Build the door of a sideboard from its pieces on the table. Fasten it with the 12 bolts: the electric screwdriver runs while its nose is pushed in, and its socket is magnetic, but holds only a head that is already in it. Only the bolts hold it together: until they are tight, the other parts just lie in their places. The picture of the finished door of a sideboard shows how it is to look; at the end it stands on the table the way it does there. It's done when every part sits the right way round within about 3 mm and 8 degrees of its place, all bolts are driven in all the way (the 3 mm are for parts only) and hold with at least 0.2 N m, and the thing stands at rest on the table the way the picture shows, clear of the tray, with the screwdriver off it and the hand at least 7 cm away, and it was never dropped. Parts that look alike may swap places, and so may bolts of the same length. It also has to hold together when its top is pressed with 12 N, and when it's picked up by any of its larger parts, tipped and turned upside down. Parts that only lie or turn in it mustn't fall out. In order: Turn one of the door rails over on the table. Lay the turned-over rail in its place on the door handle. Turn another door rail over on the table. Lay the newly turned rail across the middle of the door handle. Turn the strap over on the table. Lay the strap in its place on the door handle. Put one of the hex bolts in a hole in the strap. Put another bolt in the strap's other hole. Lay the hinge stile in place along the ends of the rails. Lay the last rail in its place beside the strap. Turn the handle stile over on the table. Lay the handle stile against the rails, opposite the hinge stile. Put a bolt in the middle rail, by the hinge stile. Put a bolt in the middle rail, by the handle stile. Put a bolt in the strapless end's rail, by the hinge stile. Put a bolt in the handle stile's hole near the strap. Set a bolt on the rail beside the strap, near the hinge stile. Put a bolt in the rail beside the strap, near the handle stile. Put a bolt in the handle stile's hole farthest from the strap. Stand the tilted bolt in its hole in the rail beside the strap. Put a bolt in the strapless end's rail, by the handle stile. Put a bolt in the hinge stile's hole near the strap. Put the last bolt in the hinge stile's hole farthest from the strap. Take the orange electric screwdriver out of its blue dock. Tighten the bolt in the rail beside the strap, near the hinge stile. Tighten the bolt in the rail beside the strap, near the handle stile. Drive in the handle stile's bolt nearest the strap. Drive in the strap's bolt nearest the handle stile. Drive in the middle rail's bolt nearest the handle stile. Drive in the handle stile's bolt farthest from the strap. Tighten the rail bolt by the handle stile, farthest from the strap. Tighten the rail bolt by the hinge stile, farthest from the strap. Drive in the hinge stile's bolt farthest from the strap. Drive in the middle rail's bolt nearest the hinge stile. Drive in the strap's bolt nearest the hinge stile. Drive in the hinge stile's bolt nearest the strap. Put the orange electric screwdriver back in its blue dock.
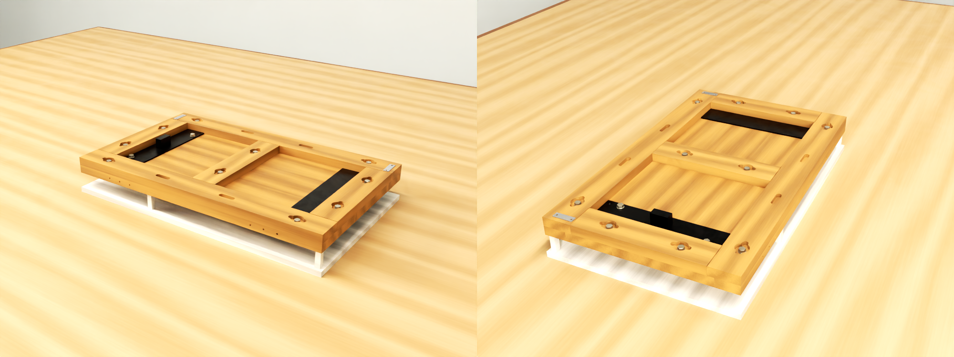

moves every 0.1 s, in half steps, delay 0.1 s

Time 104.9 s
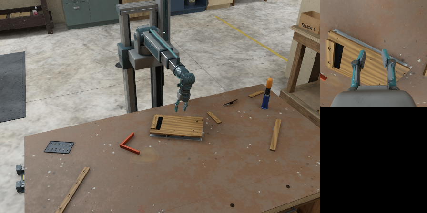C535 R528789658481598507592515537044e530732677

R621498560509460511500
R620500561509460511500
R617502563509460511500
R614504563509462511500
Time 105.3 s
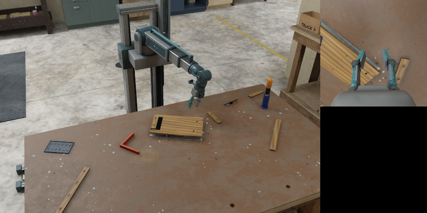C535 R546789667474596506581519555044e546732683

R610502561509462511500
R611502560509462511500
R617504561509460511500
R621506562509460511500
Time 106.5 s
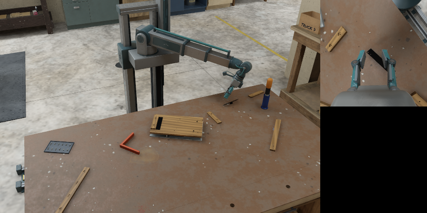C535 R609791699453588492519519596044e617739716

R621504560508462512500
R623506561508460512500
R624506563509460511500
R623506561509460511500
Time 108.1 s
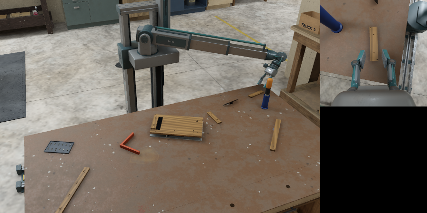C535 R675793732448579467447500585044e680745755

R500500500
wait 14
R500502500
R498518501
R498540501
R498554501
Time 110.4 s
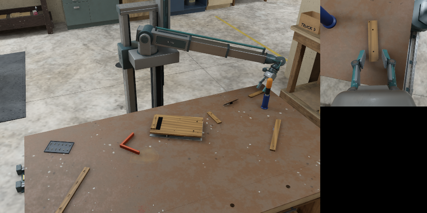C535 R675802733448579467447501585044e680754756

hold
hold
R500500500500500500479
hold
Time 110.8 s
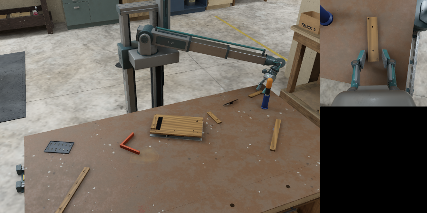C535 R675804733448579467447501585044e680756756

hold
hold
hold
R500500500500500500492
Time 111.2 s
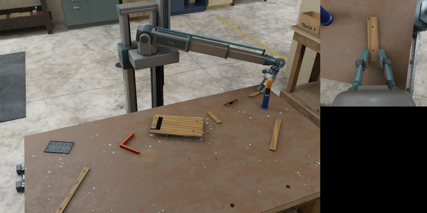C535 R675804733448579467447500585028e680756756

hold
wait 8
R499496498503500497500
R496482498510500487500
R493466495516500473500
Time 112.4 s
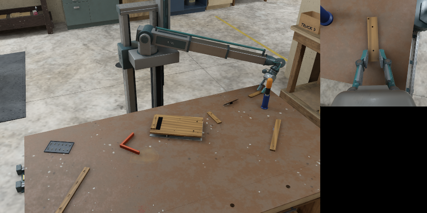C535 R675804733448579467447500585028e680756756

R490454495521500463500
R489452493523500459500
R491452492525500458500
R492454494526500460500
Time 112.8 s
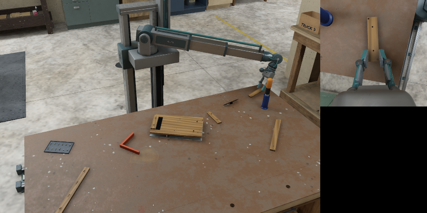C535 R673798732463590476447500585028e670744750

R493454495526500460500
R492454496526500460500
R492458496525500458500
R492462496526500457500
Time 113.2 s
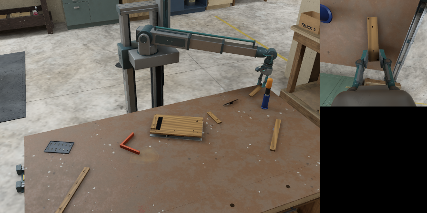C535 R672790731486599491447500585028e656733743

R493466495526500457500
R492470494525500458500
R492472494525500458500
R492474494525500458500
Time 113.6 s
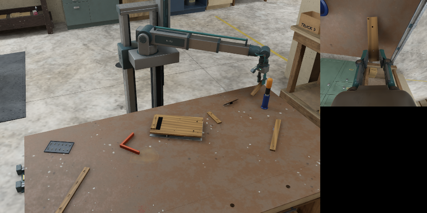C535 R670783730513599508447501585028e637727733

R493478495526500460500
R495480494526500460500
R495484497526500457500
R495488497526500457500
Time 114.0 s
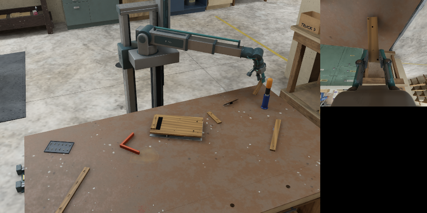C535 R669780729533592520447500585028e627727727

R493492498526500457500
R492494496525500458500
R495494497525500458500
R495498497526500460500
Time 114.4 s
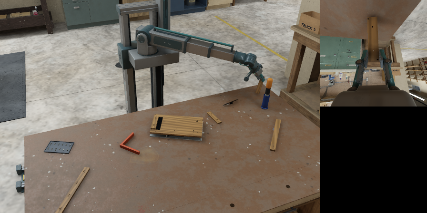C535 R668779729554577534447501585028e615733721

R497502497526500460500
R495506497526500460500
R495510497525500458500
R495516497523500462500
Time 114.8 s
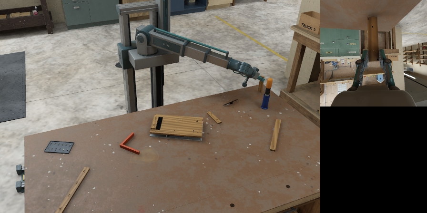C535 R667779728570556544447501585028e606743716

R492520494513502478500
R489522493502500499500
R481518493489500518500
R475512489480500532500
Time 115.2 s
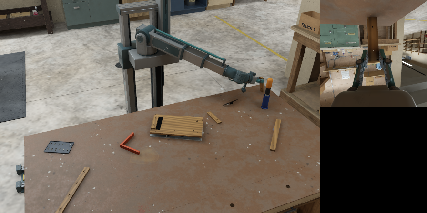C535 R666782727578541548447501585028e601753713

R474514488476500539500
R474516485474500543500
R477520485475500545500
R480522486474500546500
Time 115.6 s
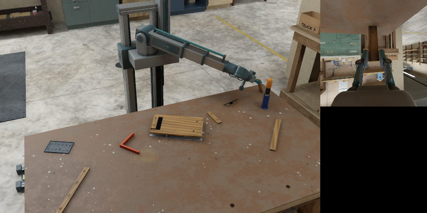C535 R662783725569559542447501585028e602745714

R482524489474500546500
R481528490474500546500
R482530489474500546500
R484534490474500546500
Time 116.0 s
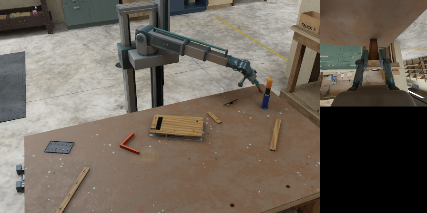C535 R658785722552580531447501585028e607737717

R485538492472500545500
R485536492472500545500
R484536490472500545500
R487538490474500543500
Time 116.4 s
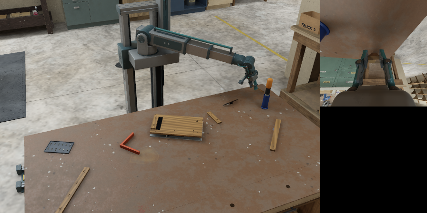C535 R655791721530594518447501585028e615735722

R489546491475500542500
R491552492477500538500
R492550491484500527500
R495544494490500516500
